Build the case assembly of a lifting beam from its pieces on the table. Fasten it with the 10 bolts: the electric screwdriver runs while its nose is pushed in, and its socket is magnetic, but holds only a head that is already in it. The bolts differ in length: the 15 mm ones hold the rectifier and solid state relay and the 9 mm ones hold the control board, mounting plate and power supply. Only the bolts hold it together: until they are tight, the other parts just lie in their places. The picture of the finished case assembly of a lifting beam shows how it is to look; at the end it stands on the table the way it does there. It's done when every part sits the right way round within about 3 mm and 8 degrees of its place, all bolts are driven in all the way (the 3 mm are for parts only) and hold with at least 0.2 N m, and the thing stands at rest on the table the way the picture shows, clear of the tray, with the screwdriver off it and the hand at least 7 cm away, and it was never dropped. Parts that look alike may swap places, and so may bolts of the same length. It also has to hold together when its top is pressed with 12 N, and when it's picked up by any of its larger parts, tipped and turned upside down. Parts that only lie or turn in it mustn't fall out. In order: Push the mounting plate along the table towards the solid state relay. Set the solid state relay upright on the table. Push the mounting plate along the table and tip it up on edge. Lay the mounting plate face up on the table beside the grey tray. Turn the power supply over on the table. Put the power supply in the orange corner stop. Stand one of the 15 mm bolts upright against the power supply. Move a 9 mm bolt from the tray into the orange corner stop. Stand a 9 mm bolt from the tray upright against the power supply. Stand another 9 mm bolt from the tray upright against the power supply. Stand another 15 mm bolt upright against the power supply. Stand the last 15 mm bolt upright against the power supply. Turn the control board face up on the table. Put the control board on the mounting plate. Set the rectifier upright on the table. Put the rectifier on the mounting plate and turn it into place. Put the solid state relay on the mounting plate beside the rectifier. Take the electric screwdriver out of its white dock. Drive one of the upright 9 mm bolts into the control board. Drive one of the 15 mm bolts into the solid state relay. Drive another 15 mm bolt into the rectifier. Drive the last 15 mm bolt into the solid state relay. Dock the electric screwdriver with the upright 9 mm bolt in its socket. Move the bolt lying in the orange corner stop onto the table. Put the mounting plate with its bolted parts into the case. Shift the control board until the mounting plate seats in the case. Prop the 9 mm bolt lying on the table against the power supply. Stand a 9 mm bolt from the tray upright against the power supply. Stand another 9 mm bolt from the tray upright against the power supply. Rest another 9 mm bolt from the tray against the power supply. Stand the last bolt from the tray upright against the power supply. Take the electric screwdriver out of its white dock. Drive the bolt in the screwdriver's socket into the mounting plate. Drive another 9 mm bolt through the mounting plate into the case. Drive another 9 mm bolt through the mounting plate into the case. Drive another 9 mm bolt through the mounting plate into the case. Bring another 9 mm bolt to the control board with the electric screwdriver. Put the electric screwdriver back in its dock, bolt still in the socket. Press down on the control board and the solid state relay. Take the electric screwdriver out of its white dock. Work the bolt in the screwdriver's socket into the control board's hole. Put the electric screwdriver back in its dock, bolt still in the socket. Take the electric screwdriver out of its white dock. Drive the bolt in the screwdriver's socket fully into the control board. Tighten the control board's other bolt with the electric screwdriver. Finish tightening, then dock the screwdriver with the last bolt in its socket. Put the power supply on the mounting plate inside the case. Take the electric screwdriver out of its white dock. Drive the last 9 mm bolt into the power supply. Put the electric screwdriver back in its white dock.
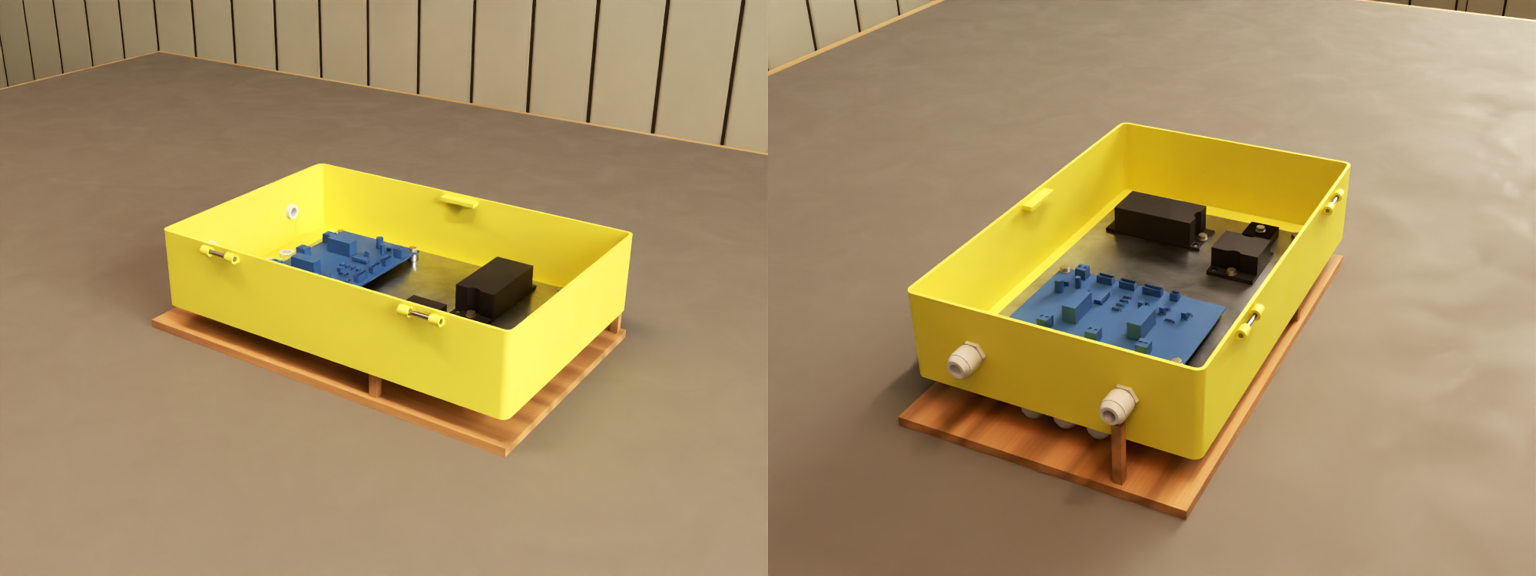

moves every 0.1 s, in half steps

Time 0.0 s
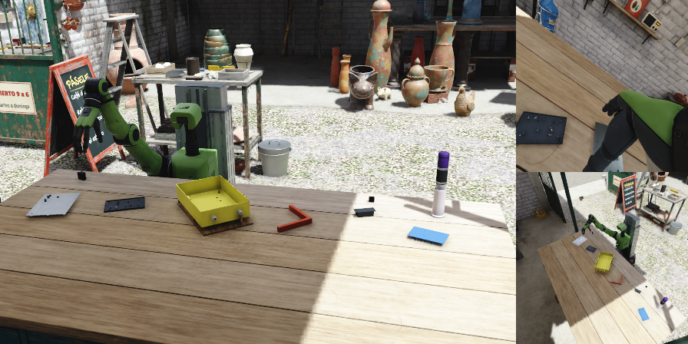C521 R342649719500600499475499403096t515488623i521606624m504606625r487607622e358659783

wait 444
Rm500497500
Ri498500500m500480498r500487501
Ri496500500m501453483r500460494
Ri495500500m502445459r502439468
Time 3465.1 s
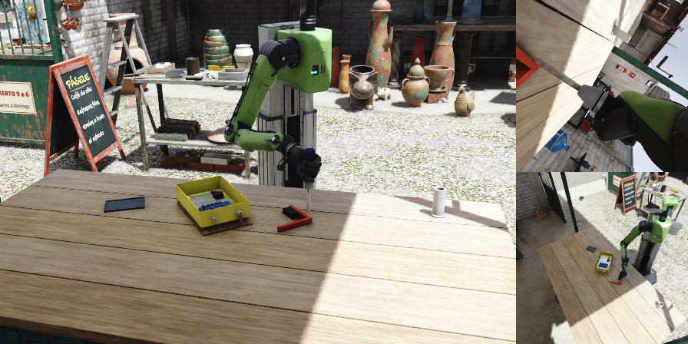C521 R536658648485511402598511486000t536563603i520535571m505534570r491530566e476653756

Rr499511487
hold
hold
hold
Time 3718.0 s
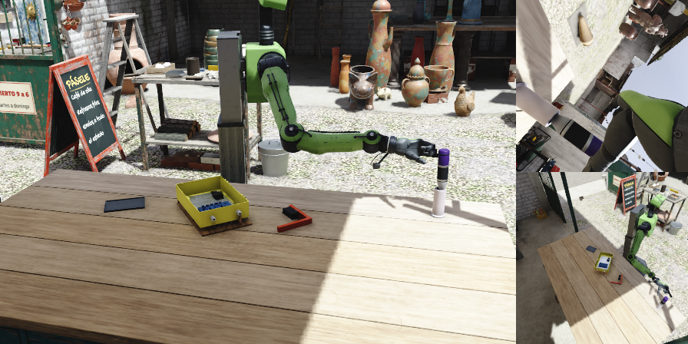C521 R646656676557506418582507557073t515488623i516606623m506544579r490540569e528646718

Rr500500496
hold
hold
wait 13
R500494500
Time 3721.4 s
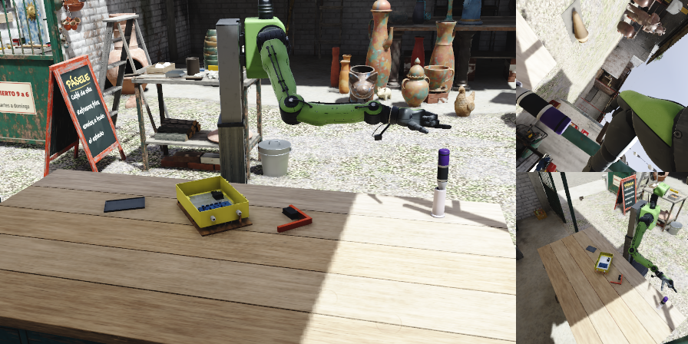C521 R646629676557506418582507557072t515488623i515606624m506543574r490540566e528620718

R501492502
R501480502e500478500
R500462500e500460500
R498448501e501446502
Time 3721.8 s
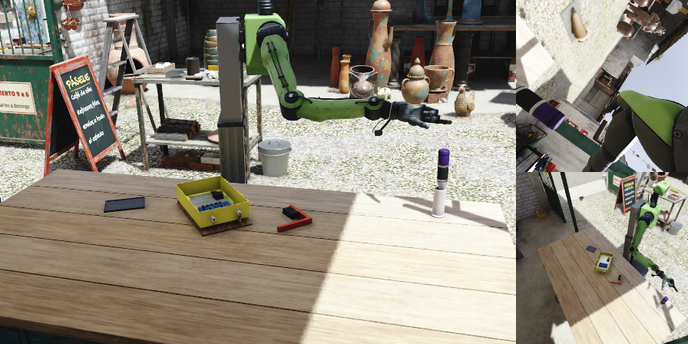C521 R646624675557506418582507557072t515488623i515606624m506543574r490540566e528616717

R499442503e501440502
R500436500e501434502
R500434500e502430504
R500436500e503428505
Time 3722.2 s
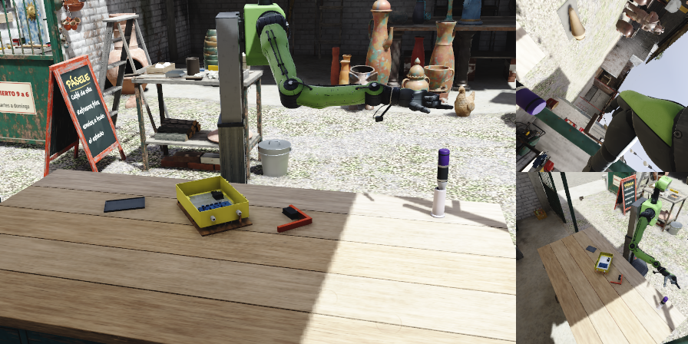C521 R646612676556505418582507557072t515488623i515606624m506543574r490540566e528604717

R500444500e502432510
R501456502e503440512
R501470502e503452512
Re505470511
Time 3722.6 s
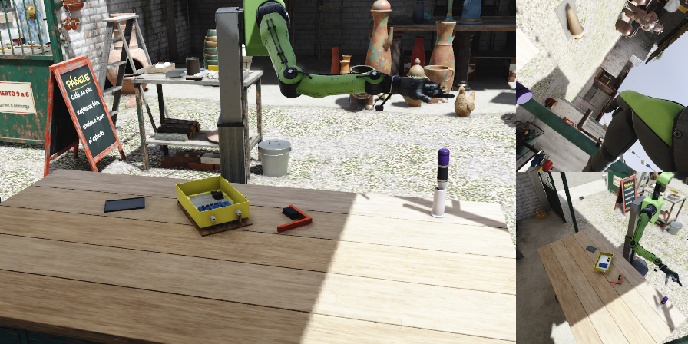C521 R646602676556506418582507557072t515488623i515606624m506543574r490540566e528594717

R502496499e503486507
hold
hold
hold
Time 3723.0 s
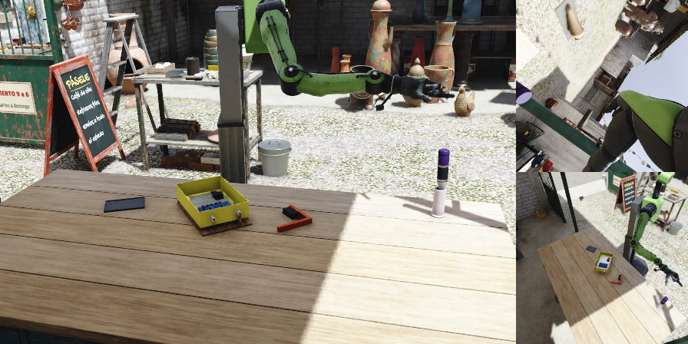C521 R646603676557506418582507557072t515488623i515606624m506543574r490540566e528593718

hold
B500500499
R496498495 B500500493
R484498481501502502500 B500500481
R469498457503506505500 B500500467
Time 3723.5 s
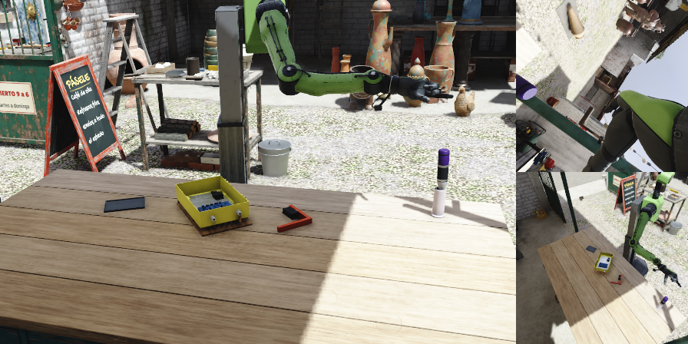C521 R642603671554506416583508555072t515488623i515606624m506543574r490540566e525592716

R454496440503508507500 B500500453
R447496434503510507500 B500500442
R448496441503510507500 B500500433
R455498451504510505500 B500500427
